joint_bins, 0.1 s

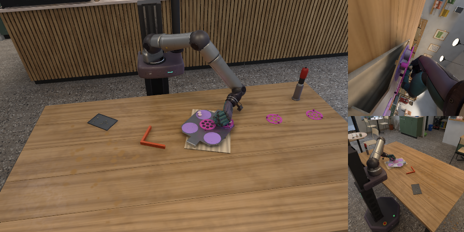R joints -43 74 20 72 93 -90 -108, 503 281 42, 10 -89 -44, 99 11 0, 0, tips 17 39 106, 19 52 108, 6 43 72, -10 41 64, -21 39 58. Torso joints 669. Base. Camera 1452 13 877, -78 5 -62, 10 99 -4

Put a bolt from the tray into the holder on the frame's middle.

128 128 128 128 128 128 128 9 128 127 128 128 131 128 128 128 128 128 128 128 128 128 128 128 128 128 128
